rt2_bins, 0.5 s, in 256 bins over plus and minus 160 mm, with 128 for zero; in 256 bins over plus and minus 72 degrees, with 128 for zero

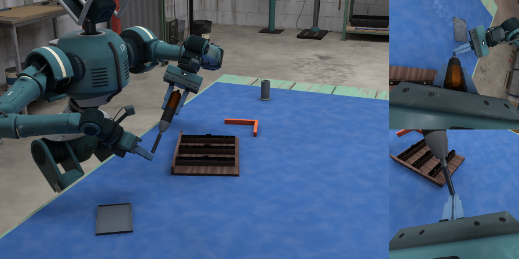R 487 -211 110, 32 69 -65, 95 -26 19, 1. L 490 -105 229, 0 -61 -79, -82 -45 35, 32. Base. Camera 1478 -1224 747, -58 73 -37, 78 62 -1

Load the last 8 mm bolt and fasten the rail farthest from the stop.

0 128 128 127 128 128 128 234 128 128 128 128 128 128 255 128 128 128
